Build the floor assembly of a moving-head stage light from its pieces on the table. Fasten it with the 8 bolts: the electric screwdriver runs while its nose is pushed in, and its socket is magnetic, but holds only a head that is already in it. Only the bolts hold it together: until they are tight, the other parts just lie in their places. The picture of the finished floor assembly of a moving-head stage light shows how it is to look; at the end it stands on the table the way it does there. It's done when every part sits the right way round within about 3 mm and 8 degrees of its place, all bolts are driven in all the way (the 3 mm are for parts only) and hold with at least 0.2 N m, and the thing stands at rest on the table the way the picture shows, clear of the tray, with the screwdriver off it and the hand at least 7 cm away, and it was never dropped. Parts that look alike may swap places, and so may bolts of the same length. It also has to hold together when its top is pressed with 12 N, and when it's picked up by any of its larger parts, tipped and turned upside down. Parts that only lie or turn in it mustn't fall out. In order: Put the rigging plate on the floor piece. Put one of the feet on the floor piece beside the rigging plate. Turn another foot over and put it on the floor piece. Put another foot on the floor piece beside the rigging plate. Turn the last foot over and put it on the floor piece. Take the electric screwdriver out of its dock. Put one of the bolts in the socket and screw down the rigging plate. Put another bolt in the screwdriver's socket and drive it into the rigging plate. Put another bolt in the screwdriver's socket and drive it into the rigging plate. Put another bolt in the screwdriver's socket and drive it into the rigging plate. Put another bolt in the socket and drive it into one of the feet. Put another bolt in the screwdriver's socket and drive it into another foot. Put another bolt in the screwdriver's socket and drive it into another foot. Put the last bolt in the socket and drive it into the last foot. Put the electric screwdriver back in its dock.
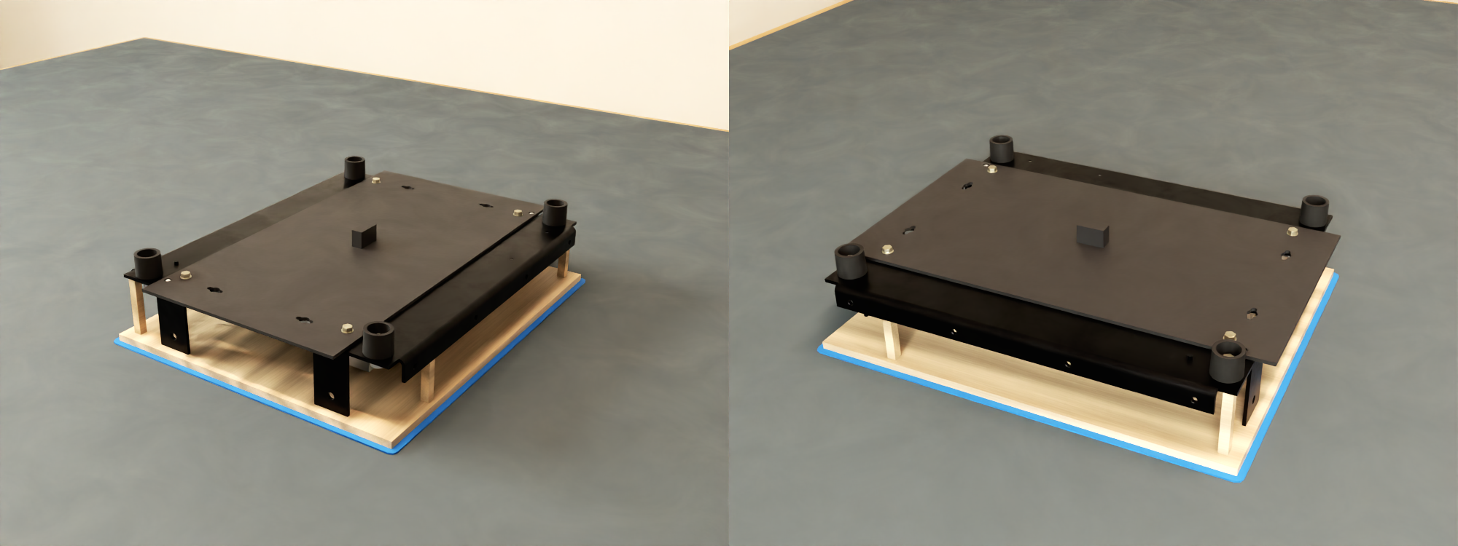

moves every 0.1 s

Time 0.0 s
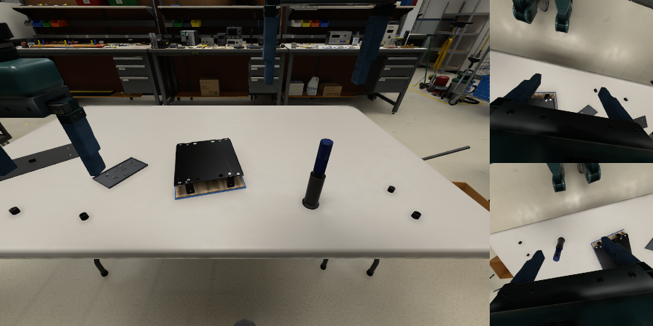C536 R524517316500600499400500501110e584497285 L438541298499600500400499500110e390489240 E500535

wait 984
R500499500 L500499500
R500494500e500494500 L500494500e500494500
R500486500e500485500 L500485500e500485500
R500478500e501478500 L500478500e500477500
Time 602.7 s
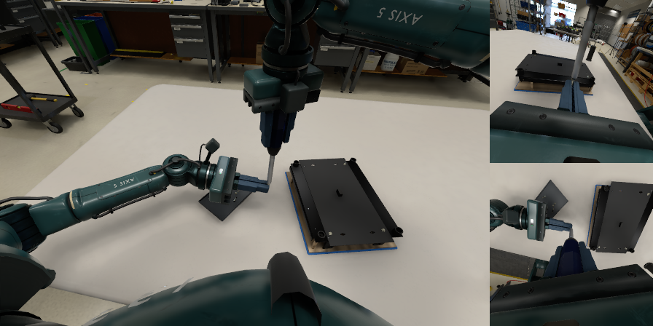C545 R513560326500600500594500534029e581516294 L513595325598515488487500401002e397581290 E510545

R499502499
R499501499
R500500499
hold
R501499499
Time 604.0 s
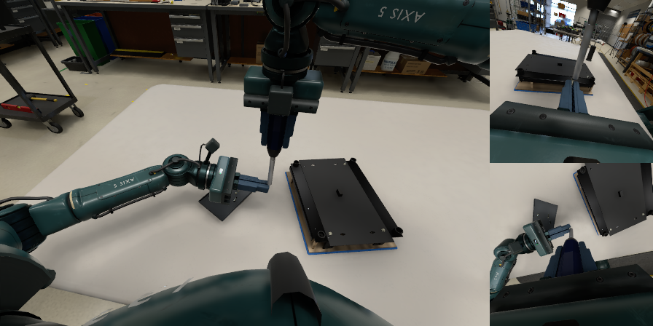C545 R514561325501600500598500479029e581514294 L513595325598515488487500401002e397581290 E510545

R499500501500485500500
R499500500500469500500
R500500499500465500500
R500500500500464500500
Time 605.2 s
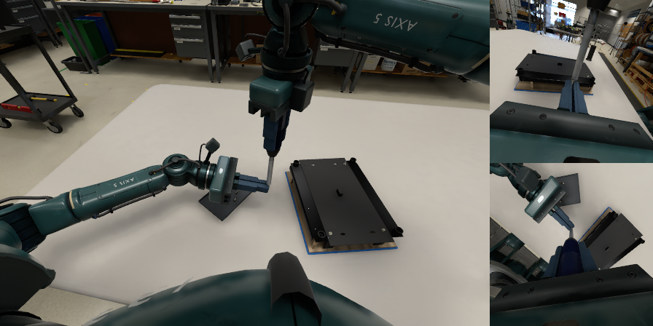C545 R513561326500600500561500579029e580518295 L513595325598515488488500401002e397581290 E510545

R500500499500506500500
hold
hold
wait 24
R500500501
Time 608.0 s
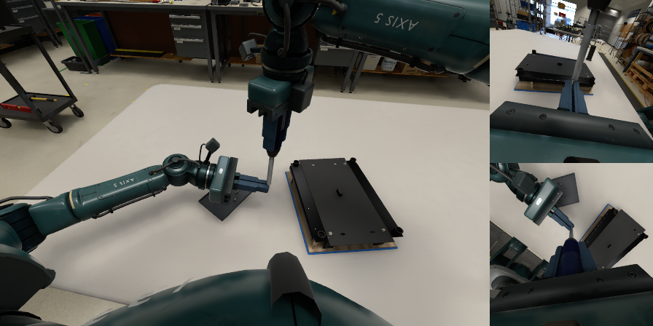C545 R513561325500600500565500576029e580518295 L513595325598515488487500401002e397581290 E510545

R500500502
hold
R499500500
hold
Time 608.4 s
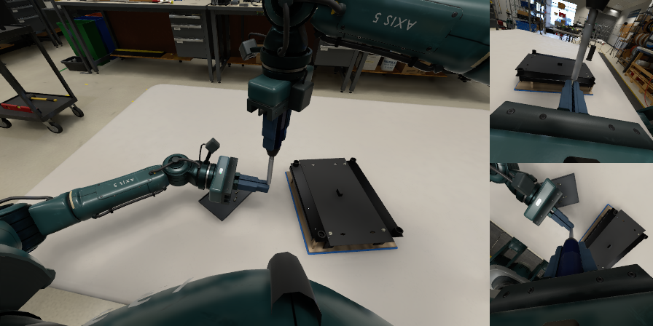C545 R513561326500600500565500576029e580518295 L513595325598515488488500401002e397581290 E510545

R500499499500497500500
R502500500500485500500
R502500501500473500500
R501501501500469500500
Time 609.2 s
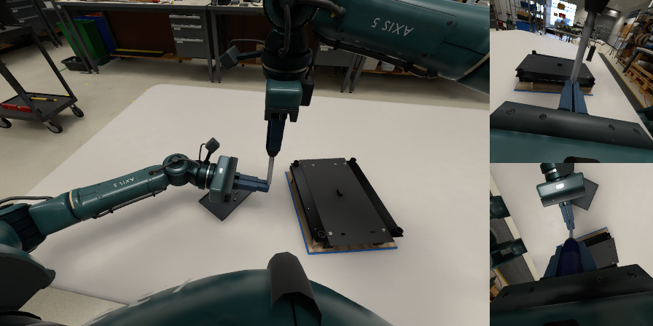C545 R513561326500600500510500600029e580521296 L514595325598515488487500401001e397581290 E510545

R501499500500526500500
R500499500499536500500
R500499500500537499500
R499499500500536499500
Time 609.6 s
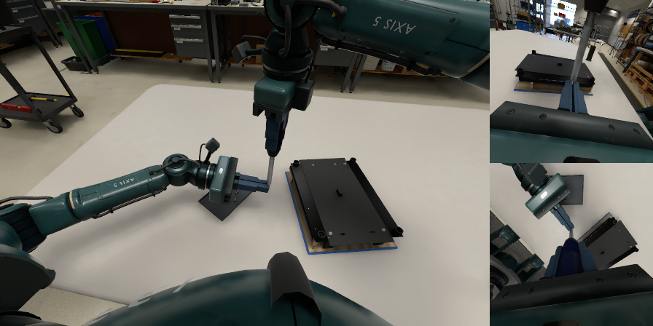C545 R513561326499600500548501588029e580519295 L513595325598515487487500401002e397581290 E510545

R500499500500536500500
R500499500500535500500
R500499500500532500500
R500499500500531499500
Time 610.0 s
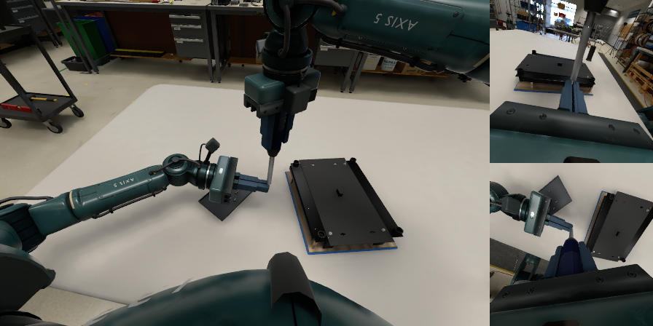C545 R513561326500600500589500545029e581517295 L513595325598515488487500401002e397581290 E510545

R500499500500525499500
R500499500501508500500
R500499499501493500500
R500499500500492500500 L500500499
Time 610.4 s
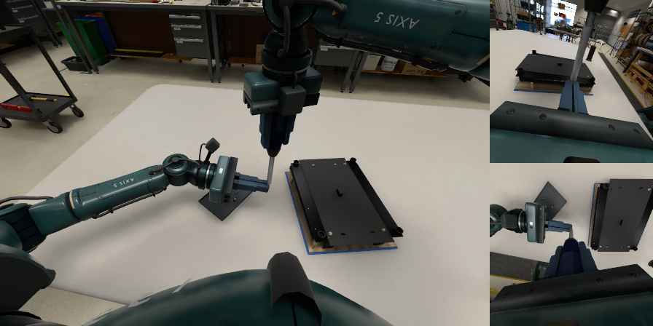C545 R513561326500600500595500531029e581516295 L513595325598515488488500401001e397581290 E510545

hold
hold
hold
hold
R500499500501500500500
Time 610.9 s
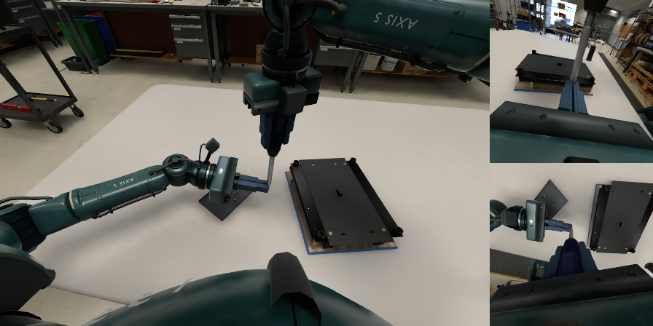C545 R513561326500600500594500533029e580517295 L513595325598515488488500401001e397581290 E510545

hold
hold
hold
hold
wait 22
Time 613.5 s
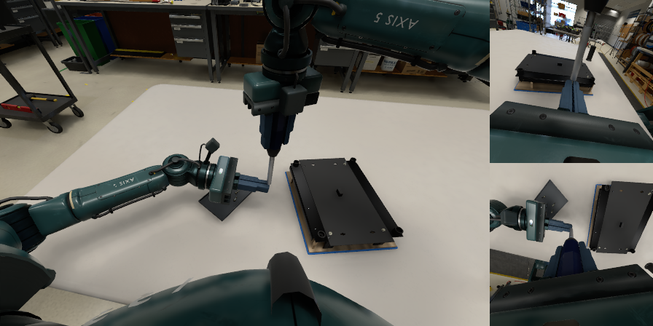C545 R513561326500600500594500533029e580517295 L513595325598515488488500401001e397581290 E510545

L500500500500500500514
L500500500500500500509
hold
hold
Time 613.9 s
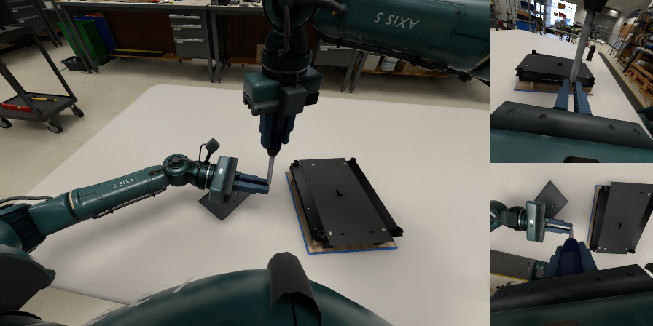C545 R513561326500600501594500533029e581517295 L513595325598515488488500401010e397581290 E510545

hold
L494499501
L487498501501500500500
L488500502508502504500
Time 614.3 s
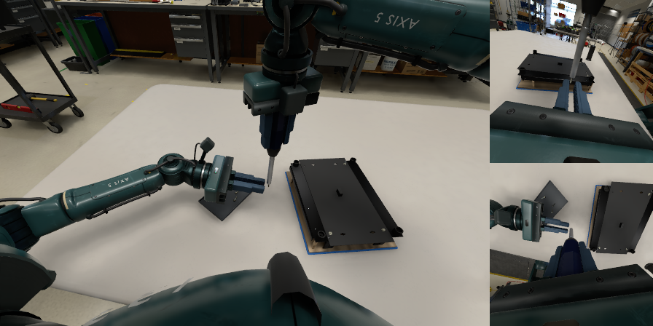C545 R513561326500600501594500533029e581517295 L511595325598515488488500401010e395580289 E510545

L493503503517504509500
L497507504523505512500
L498511506524507513500
R503500502500498500500 L498512508525509513500
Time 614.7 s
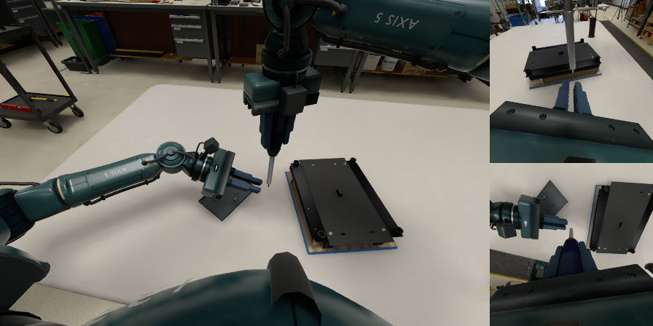C545 R513561326500600501594500533029e581517295 L509598327593535488477528407010e394574293 E510545

R507501506500495500500 L499514509525510514500
R512502511500491500500 L500516508524512514500
R515502514500487500500 L500516508522513514500
R516502517500482500500 L498516508521514514500
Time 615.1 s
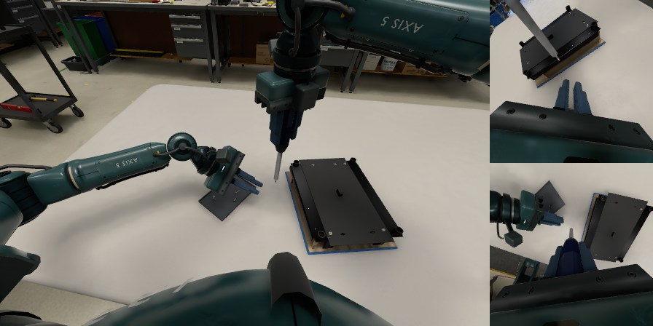C545 R519562331500600500587500549029e583518294 L508605331579560489451554432010e398570299 E510545

R516502519500479500500 L496516508521515514500e511488514
R517502519500478500500 L495514507520516514500
R517501518500478500500 L494512508519518515500
R517503516500478500500 L494511507517519515500
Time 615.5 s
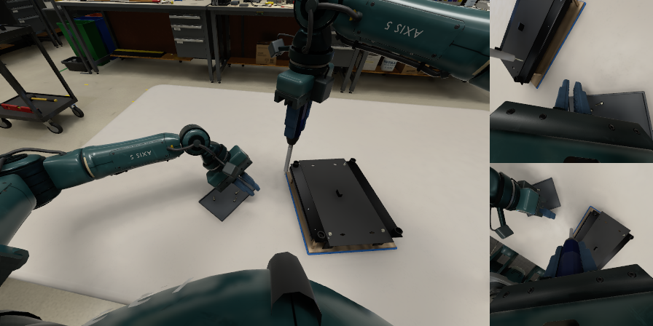C545 R526564339500600500566500575029e585521294 L506612335562578492424556466010e403566306 E510545

R517504516500478500500 L493509506516520514500
R516504515501477500500 L492507506515521515500
R516503515501477500500 L492505506514521515500
R517503515500478500500 L492505507513522515500
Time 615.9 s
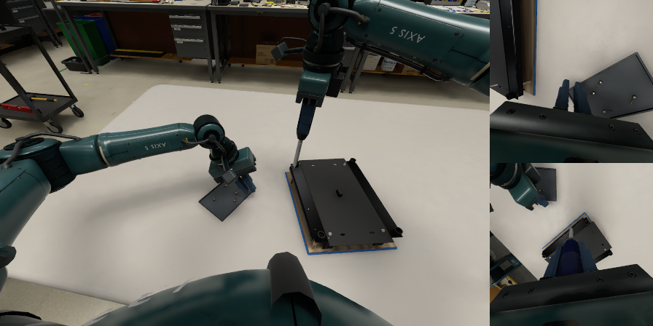C545 R533566346500600500537500593029e586524294 L502615338540591495409540505010e410562311 E510545

R517503515500478500500 L491505508511523515500
R518505517500478500500 L490503507509523516500
R519506519500478500500 L489501507508524516500
R517508518501481500500 L489501507506523515500
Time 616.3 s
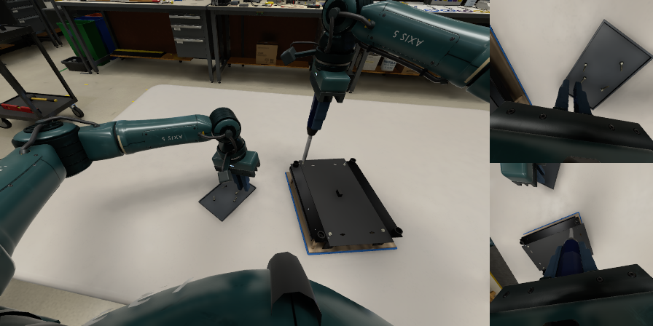C545 R541569354499600499505501600029e586526294 L498617341516599498411515542010e417557316 E510545

R513510515501485500500 L490500505505521514500
R508510508500491499500 L492500504503517511500
R503508503500496499500 L494501502501511508500
R500505500 L497501501501505504500
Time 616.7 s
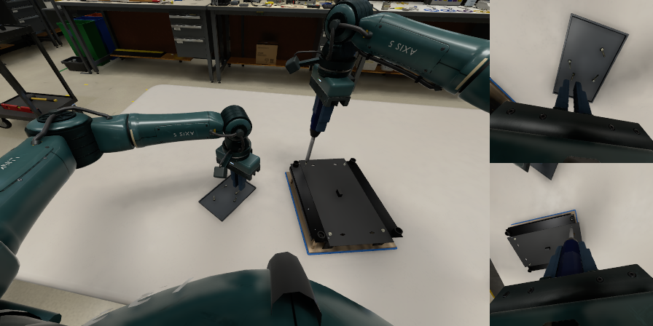C545 R544573357500600500492500600029e586528295 L494617343501600500421501561010e423553318 E510545

L500500500501502501500
hold
R500499500
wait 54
R499502500
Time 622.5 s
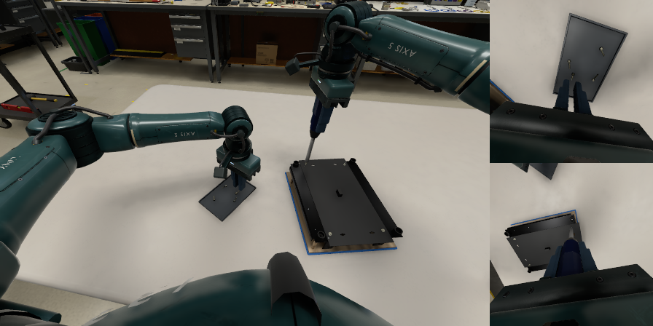C545 R544573357500600500493500600029e586528295 L494617343500600501422500562010e423553318 E510545

R499504501
R499505501
R500504500
hold
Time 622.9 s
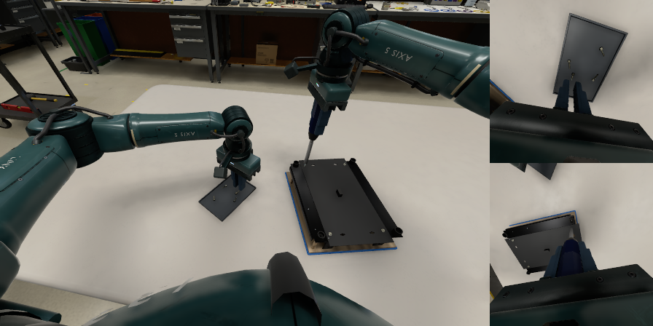C545 R544576357500600500493500600029e586529295 L494617343500600501422500562010e423553318 E510545

R500500500
R500500499
R500501499
R501501500
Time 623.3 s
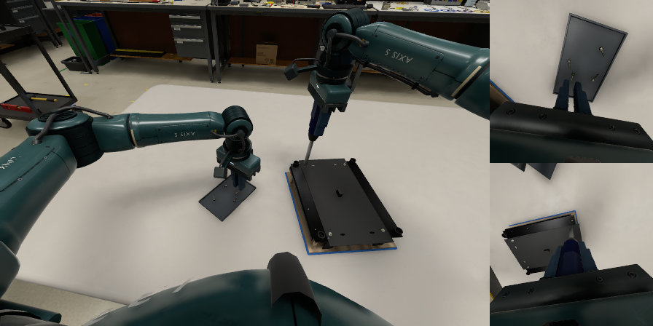C545 R544576357500600500493500600029e586530295 L494617343500600501422500562010e423553318 E510545

R501500501
R499500501
hold
R499500499
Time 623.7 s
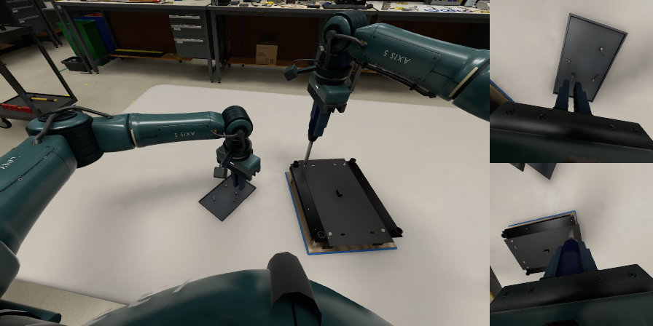C545 R544577357500600499493501600029e586530295 L494617343500600501422500562010e423553318 E510545

R500500498
R500501499
R500501500
hold
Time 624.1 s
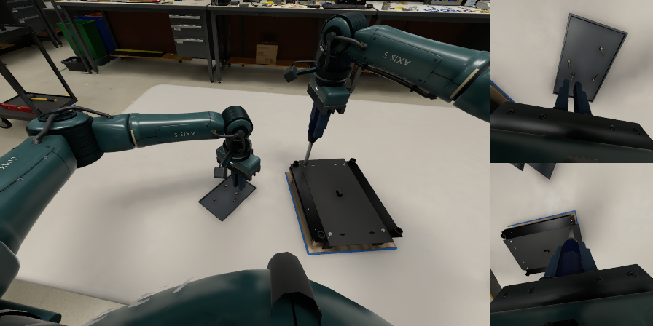C545 R544577357500600500493500600029e586530295 L494617343500600501422500562010e423553318 E510545

R500500500
hold
hold
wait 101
R500501500
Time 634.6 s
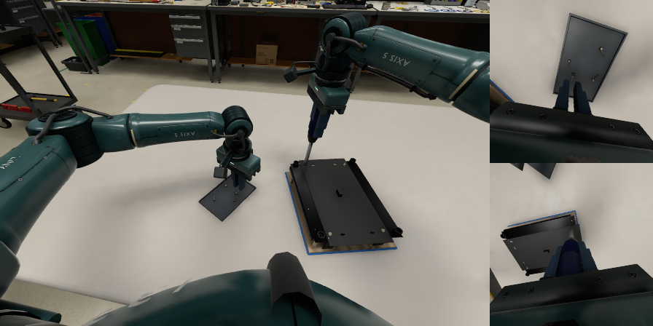C545 R544578357500600500493500600029e586530295 L494617343500600501422500562010e423553318 E510545

R500503500
R500505500
R500506500
R500506500
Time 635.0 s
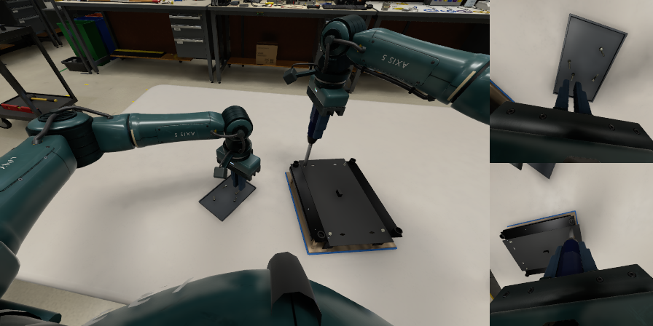C545 R544578357500600500493500600029e586531295 L494617343501600501422500562010e423553319 E510545

hold
hold
hold
hold
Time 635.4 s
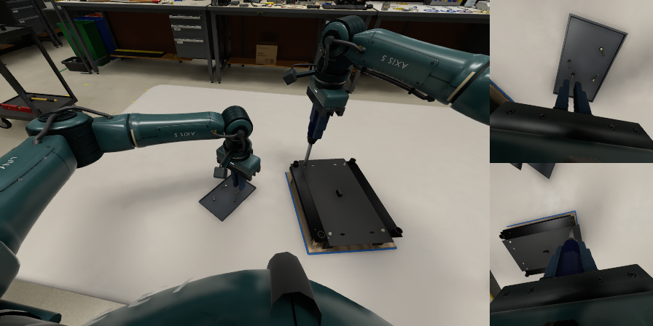C545 R544579357500600500493500600029e586531295 L494617343501600501422500562010e423553319 E510545

R500505500e501507500
hold
R500506500 L500503500
L499507500499500501500
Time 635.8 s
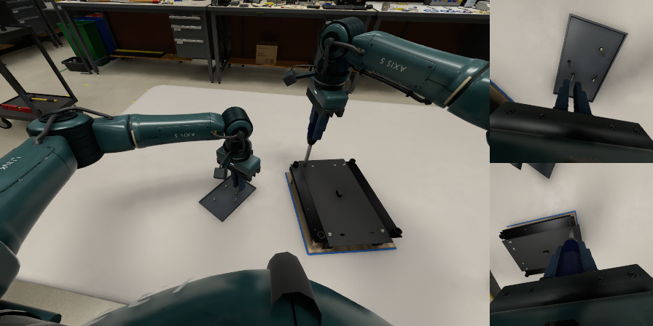C545 R544580357500600500493500600029e586533296 L494618343500600501422500562010e423554318 E510545

L499509500
L499510500
R500506500 L500509500500501500500
L500507500
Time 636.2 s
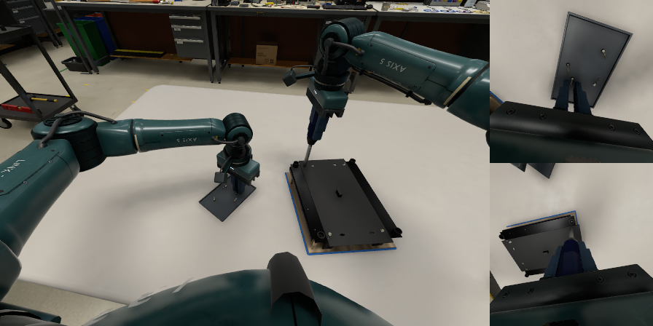C545 R544580357500600500493500600029e586533296 L494622343500600500422500563010e424556318 E510545

L500504500
hold
R501506500 L500501500500500500490
hold
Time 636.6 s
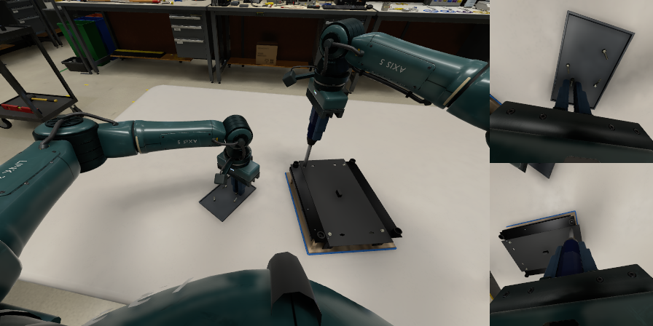C545 R544580357500600500493500600029e586533296 L494623343500600500422500563010e424556318 E510545

R500506500
R500506500
hold
hold
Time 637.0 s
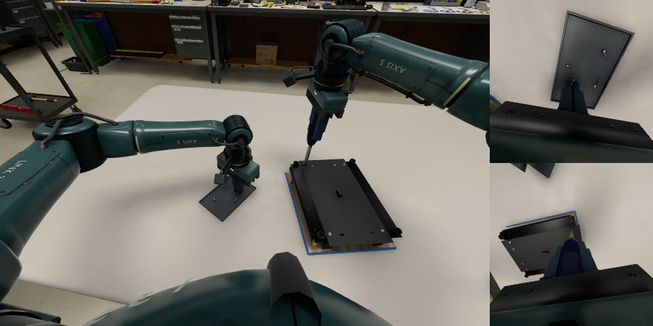C545 R544580357500600500493500600029e586533296 L494623343500600500422500563002e424556318 E510545

hold
R500506500
hold
R500506500
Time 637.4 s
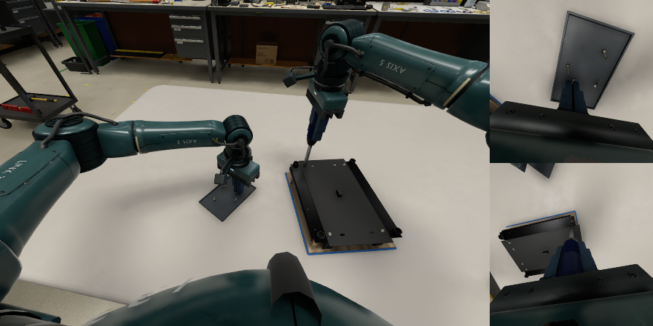C545 R544580357500600500493500600029e586533296 L494623343500600500422500563002e424556318 E510545

hold
hold
R500506500
hold
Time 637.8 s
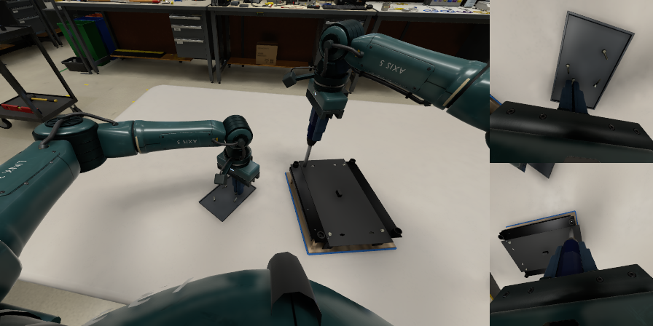C545 R544581357500600500493500600029e586534296 L494623343500600500422500563002e424556318 E510545

hold
R500506500
hold
hold
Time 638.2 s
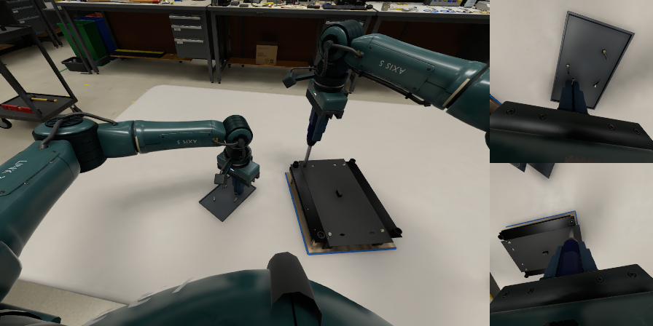C545 R544581357500600500493500600029e586534296 L494623343500600500422500563002e424556318 E510545

R501506500
hold
hold
R500506500
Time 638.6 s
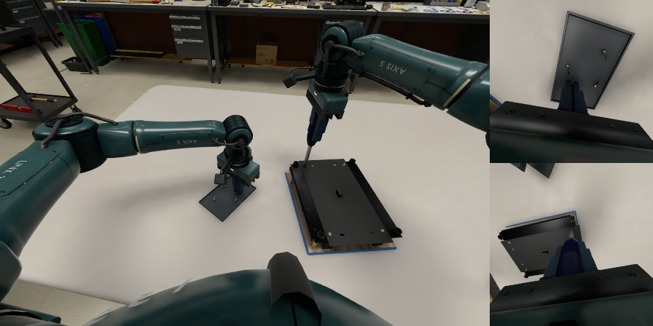C545 R544581357500600500493500600029e587534295 L494623343500600500422500563002e424556318 E510545

hold
hold
R500506500
hold
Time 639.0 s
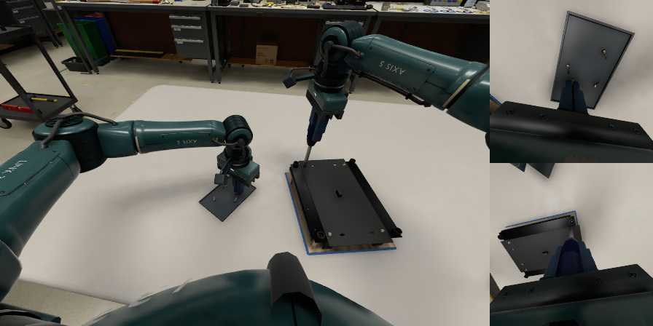C545 R544581357500600500493500600029e586534296 L494623343500600500422500563002e424556318 E510545

hold
R500506500
hold
R500506500
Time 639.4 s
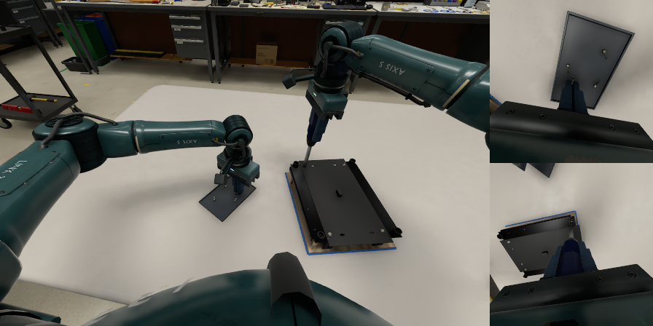C545 R544581357500600500491500600029e586534296 L494623343500600500422500563002e424556318 E510545

hold
hold
hold
hold
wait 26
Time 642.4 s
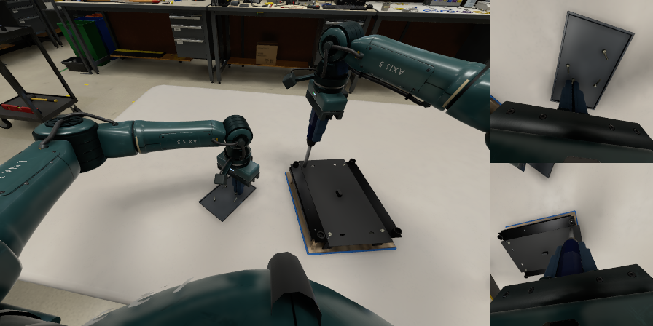C545 R544581357500600500493500600029e586534296 L494623343500600500422500563002e424556318 E510545

hold
hold
hold
hold
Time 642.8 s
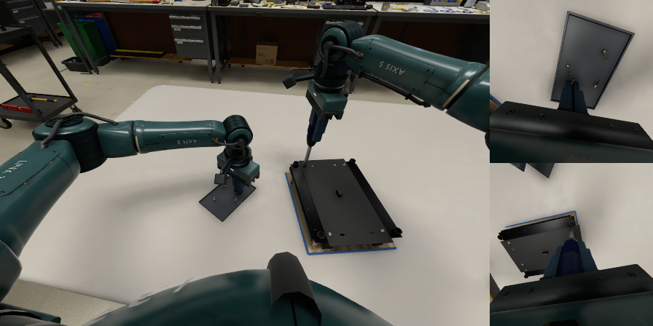C545 R544581357500600500493500600029e586534296 L494623343500600500422500563002e424556318 E510545

hold
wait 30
R500505500 L500500500499499500500
R500501500 L502496500499497498500
R500497499 L504492500499493495500
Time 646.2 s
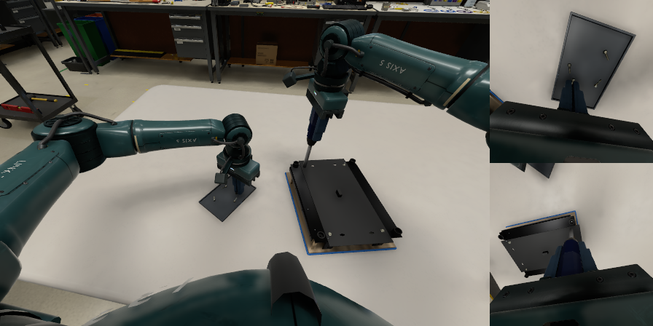C545 R544580357500600500493500600029e586533295 L495622342502600499420502560002e424556318 E510545

R500494499 L508492498498485491500
R500490499 L513495496496478486500
R499483498499503501500 L515497495494476484500
R497480496500508500500 L515498494493475483500
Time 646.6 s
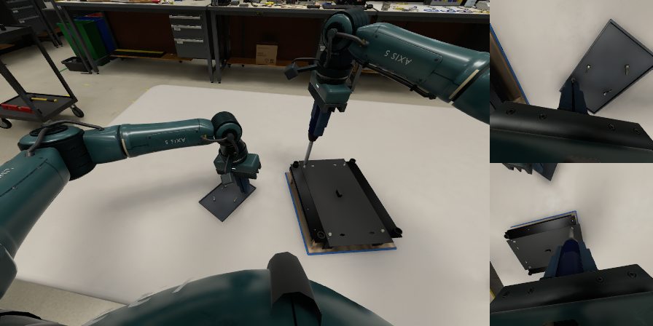C545 R544575357499600499496501600029e586531295 L500619341523597496408523530002e418558316 E510545

R492478491500513500500 L516497494491474483500
R487477485500517500500 L516495493489475484500
R484478482500521500500 L514493493487476484500
R482481481500522500500 L513492493486477484500
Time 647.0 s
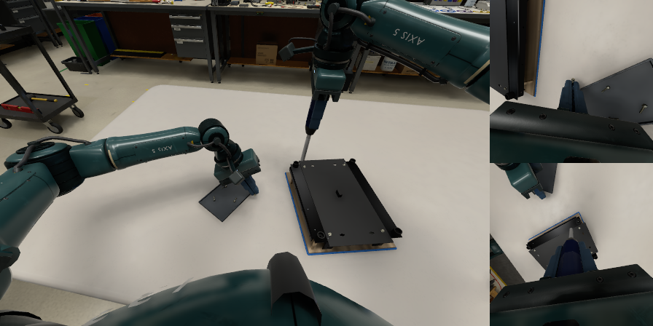C545 R538566350500600500524500597029e586527294 L507617337549587493413548488002e412565311 E510545

R482485481500523500500 L513491493484478484500
R482488482500523500500 L512489493483479484500
R483490483500523501500 L510488492481479484500
R483490484500522501500 L508487492481481485500
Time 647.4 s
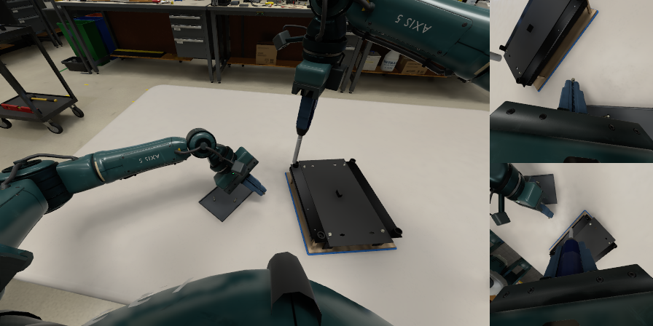C545 R530561342499600501556500583029e586524294 L512612334570570490436557448002e406570306 E510545

R482490482500522500500 L508486492479483485500
R481491481500523500500e495484497 L507485492477484485500
R481491480499523500500e495479495 L505483492477485486500e489509489
R481489480499522500500 L503481492476486486500
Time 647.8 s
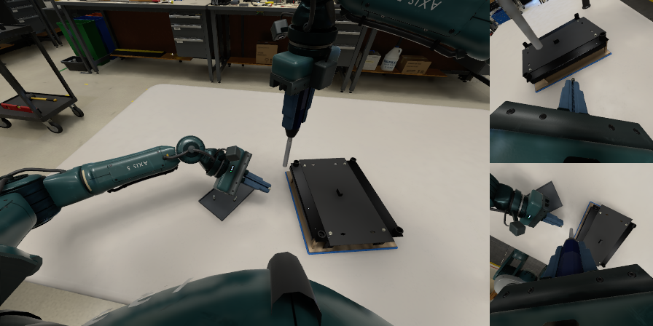C545 R522555334500600500581500559029e584516293 L515603330586549489464544417002e402573300 E510545

R479490479500521500500 L502480491475488485500
R479493479500520501500 L500483490475490485500
R483499482500516501500 L500484489475492486500
R489505487500510500500 L500487490477494487500
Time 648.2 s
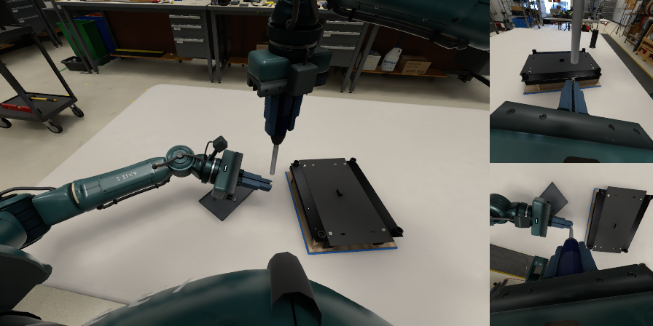C545 R514554326500600501593500536029e581512293 L515596326596525488484514402002e398578294 E510545

R495508494 L498494494482496490500
R498508499 L496500497488498494500
L498501499494499497500
R500501500
